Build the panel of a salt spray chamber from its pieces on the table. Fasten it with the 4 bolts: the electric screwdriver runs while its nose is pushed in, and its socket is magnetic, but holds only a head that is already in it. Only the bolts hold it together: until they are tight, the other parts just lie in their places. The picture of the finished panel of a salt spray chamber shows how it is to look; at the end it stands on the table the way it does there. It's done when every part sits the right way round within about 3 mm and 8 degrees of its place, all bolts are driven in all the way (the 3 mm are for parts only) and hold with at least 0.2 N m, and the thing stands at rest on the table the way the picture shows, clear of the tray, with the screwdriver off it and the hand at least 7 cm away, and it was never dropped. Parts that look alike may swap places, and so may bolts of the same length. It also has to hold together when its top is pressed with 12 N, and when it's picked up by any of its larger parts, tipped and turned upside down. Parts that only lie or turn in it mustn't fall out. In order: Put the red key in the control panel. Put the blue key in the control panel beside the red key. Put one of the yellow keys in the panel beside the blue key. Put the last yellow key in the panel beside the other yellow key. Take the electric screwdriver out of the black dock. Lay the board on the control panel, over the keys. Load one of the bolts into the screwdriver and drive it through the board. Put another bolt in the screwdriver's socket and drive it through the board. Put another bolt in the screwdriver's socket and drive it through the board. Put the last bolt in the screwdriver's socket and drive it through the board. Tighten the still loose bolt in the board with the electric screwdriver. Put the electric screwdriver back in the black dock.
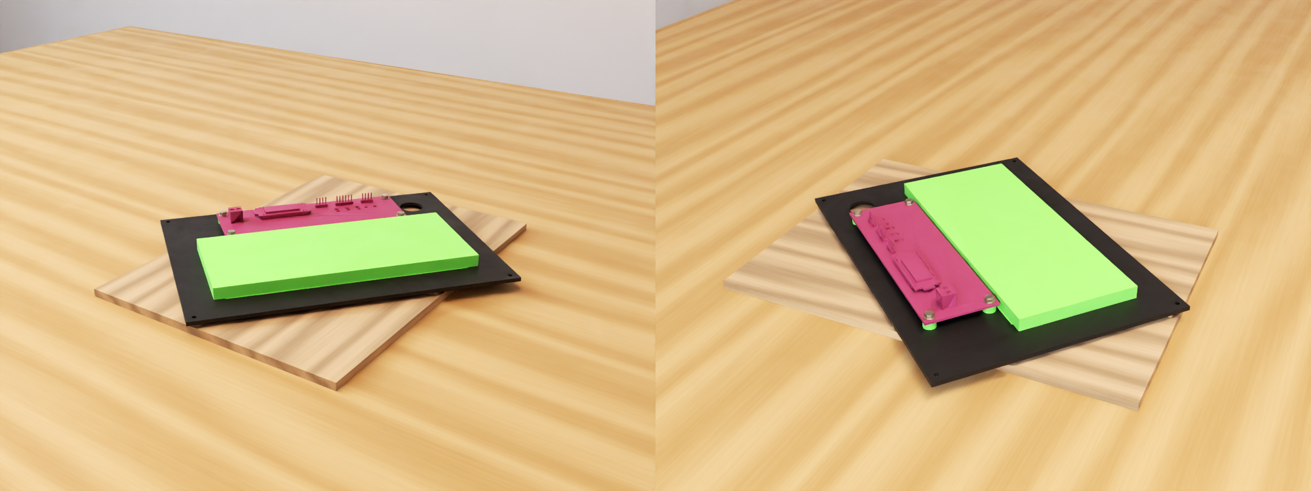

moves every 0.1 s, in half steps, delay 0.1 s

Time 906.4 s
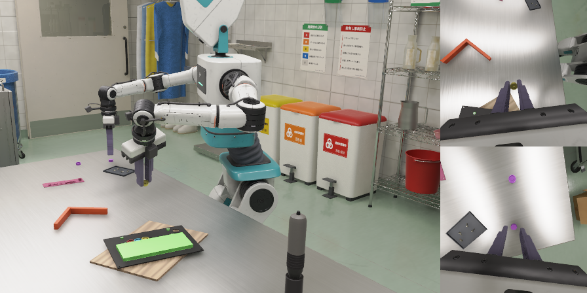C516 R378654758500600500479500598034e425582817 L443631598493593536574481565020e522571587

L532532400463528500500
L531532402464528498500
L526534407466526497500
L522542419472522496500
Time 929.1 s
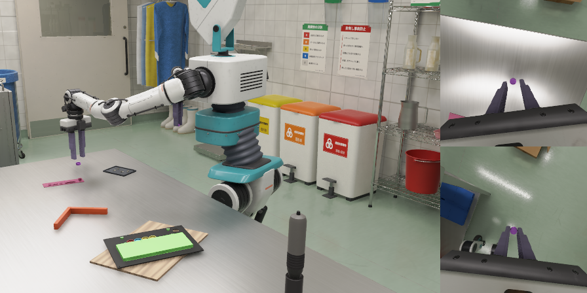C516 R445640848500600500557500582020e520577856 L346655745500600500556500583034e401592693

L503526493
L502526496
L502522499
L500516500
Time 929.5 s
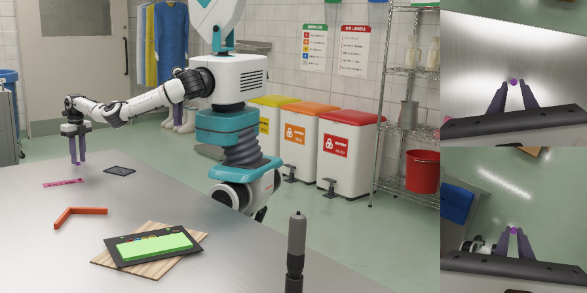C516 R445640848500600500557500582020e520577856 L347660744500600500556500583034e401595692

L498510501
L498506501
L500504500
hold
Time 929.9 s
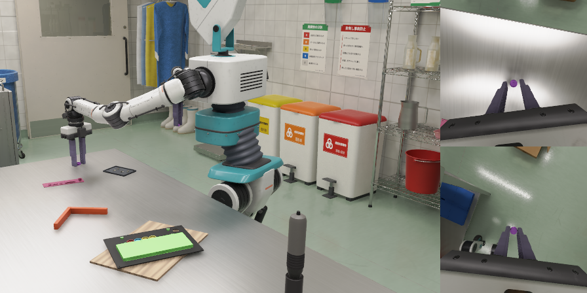C516 R445640848500600500557500582020e520577856 L346661744500600500556500583034e402595693

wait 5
L502496499
L501490497500500500481
L499490498
hold
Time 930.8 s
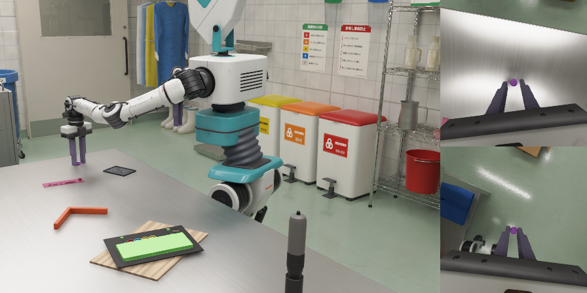C516 R445640848500600500557500582020e520577856 L346660744500600500556500583034e401595692

hold
hold
hold
L500500500500500500494
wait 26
L501496502
L501484502
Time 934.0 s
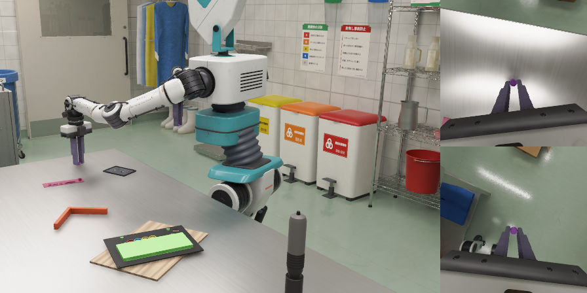C516 R445640848500600500557500582020e520577856 L347660744500600500556500583020e401595692

L500466500
L504442499
L517428496
L538424489
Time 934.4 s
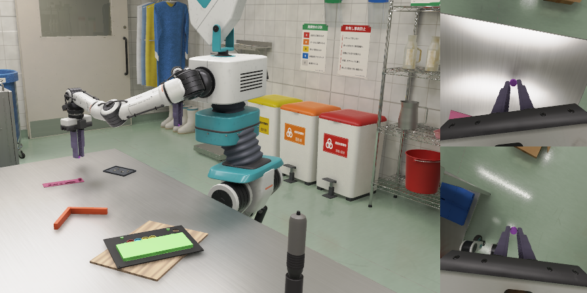C516 R445640848500600500557500582020e520577856 L348648743499600501556500583020e400592689

L563434479e495494443
L580454472e497490425
L594474468e498482419
L600482469e499472421
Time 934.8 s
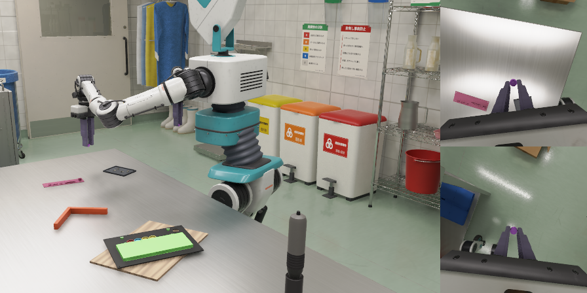C516 R445640848500600500557500582020e520577856 L364637738498600501556501583020e399590673

L600480469e501462427
L600478469e505462436
L595480469
L583486473e506482459
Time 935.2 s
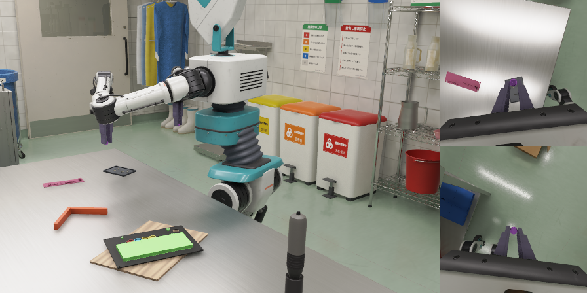C516 R445640848500600500557500582020e520576856 L386632731498600501556500583020e401583659

L568490478e503478469
L546492486
L528494491
hold
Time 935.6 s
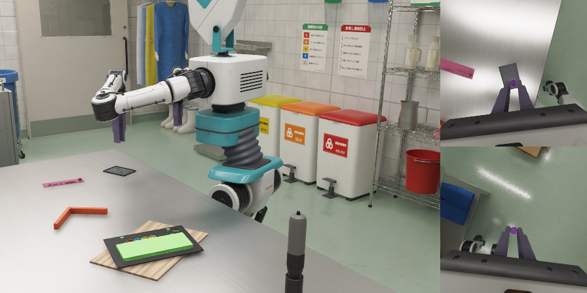C516 R445640848500600500557500582020e520577856 L397630727500600500556500583020e401580654

hold
hold
hold
hold
R503500501 L501500504 B500500494
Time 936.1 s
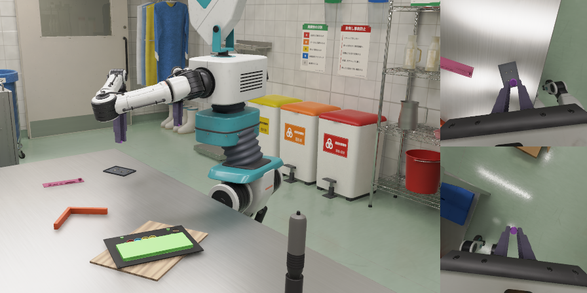C516 R445640848500600500557500582020e520577856 L397630727500600500556500583020e401580654

R516500509500504500500 L500500514500502500500 B500500480
R536500521500508500500 L501500533500508500500 B500500463
R551500527498512501500 L505500548500512500500 B500500449
R554502524498512501500 L509500551500512500500 B500500440
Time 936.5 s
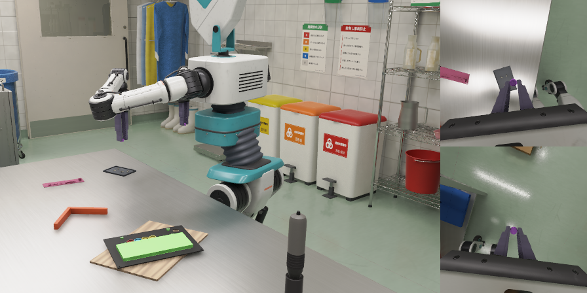C516 R461640856500600501566500575020e541577856 L398630742501600500566499575020e393582673

R547502515500510500500 L509500542500510500500 B500500436
R529498508 L506500524 B500500438
R507498501 L501500504 B500500446
R483500495499498499500 L493500486501498501500 B500500459
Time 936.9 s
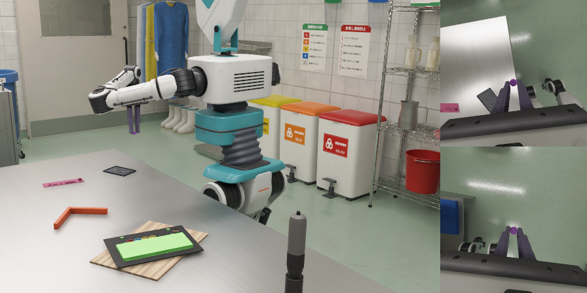C516 R496640866499600501583500556020e571576848 L406630771501600500582500557020e386582703

R461500491500492497500 L486500470502492501500 B500500475
R443500492501488498500 L480500457500488500500 B498500491
R439500492501488498500e444498508 L479500452500488497500 B491500500
R452498492500490500500 L485500459500490497500 B480500502
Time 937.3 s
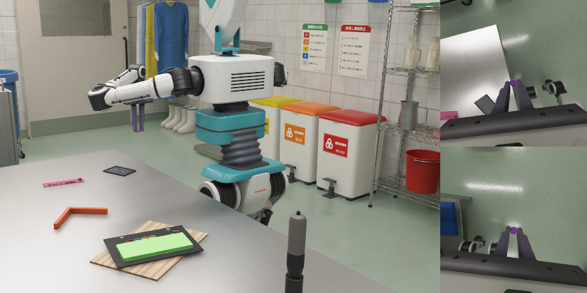C516 R495641865500600500583500556020e567577846 L406630771500600500583500556020e386581698

R475496494502494501500 L493498475500494500500 B467500500
R492498497 L500498490 B456500500
R498498499 L501498496 B447500500
B441500500
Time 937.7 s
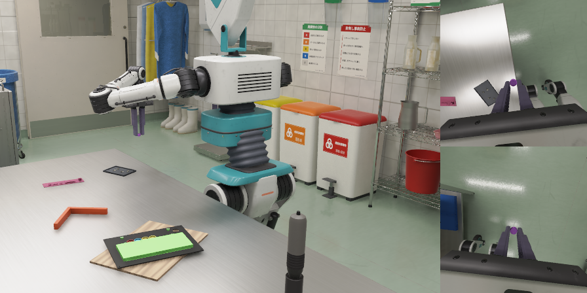C516 R499640852500600500580500559020e574577832 L414630753501600500580499560020e396580680

L501500498 B438500500
R500500500 B439500501
B442500501
B447500500
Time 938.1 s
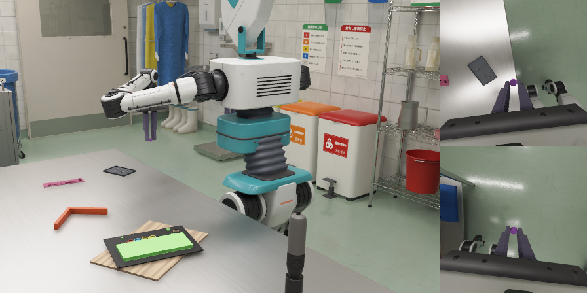C516 R515640829500600501580500559020e590577810 L430630731501600500580499560020e413580658

B454500500
B464500500
B476500500
B489500500
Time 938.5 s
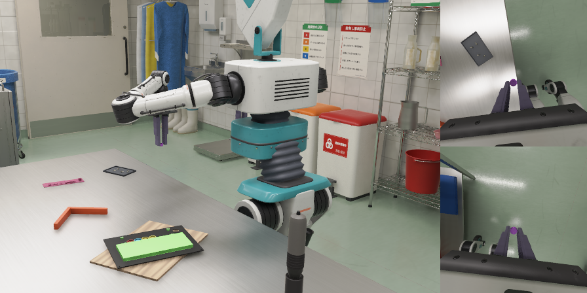C516 R527640814500600501580500559020e600577797 L442630715501600500580499560020e423580644

B498500502
R493502500498498499500 L497502498500498500500 B502500507
R485500496500496500500 L494500488 B501500514
R476498495502496501500 L493498480500496500500 B500500521
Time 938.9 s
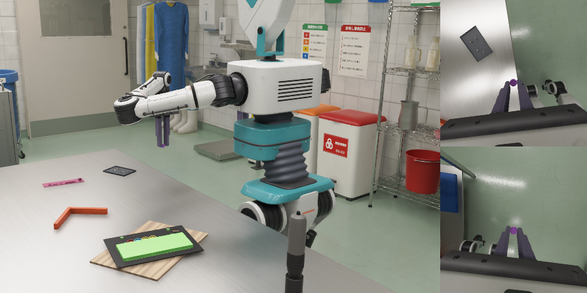C516 R524641813500600500579500561020e596577797 L441630712500600500579500562020e424580640

R473498492502494501500 L493500477500494500500 B499500527
R472500493500494500500 L495500478500494500500 B499500533
R474500494500494500500 L495500478500494500500 B499500539
R474500490500494500500 L495500479500494500500 B500500545
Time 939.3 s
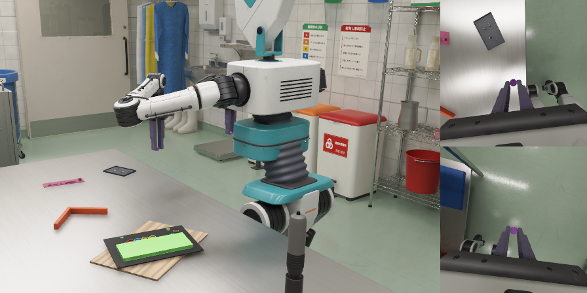C516 R506640808500600500570500571020e578577800 L438630697500600500570500571020e429579621

R476500491501496501500 L495500479500494500500 B500500550
R476500490501496501500 L497500480500496500500 B500500555
R479500489500496500500 L500500479500496500500 B500500560
R481498487500494500500 L499500480500496500500 B500500565
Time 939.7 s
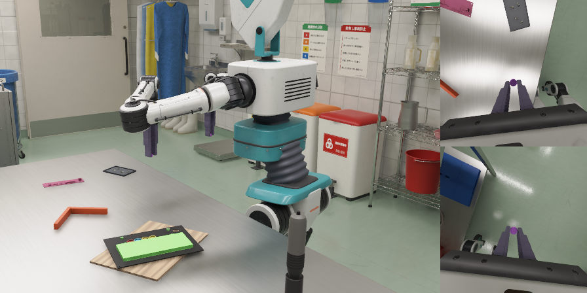C516 R480640795500600500555500584020e552577800 L435630673500600500554500584020e442577596

R483500487 L501500482499496498500 B500500569
R485500488501496502500 L503500483499496498500 B500500572
R488500491 L502500487500496500500 B500500575
R489500492500498500500 L502500490 B500500577
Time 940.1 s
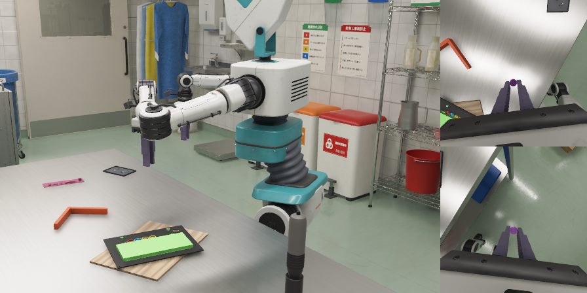C516 R453640773499600500532500595020e521577795 L439630643501600500532499595020e464576570

R492500491500498500500 L504500489500498500500 B500500579
R495500491 L503500490500498500500 B500500581
R495498491501498502500 L502500493500498500500 B500500582
R496498493 L503500495 B500500583
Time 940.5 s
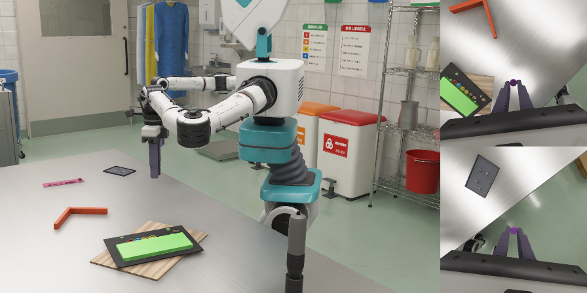C516 R430640743499600500507500600020e490577780 L451630614500600501506499600020e495575549

R497500496500498500500 B500500583
B500500582
R500500502 B500500581
R502500504 L498500502 B500500579
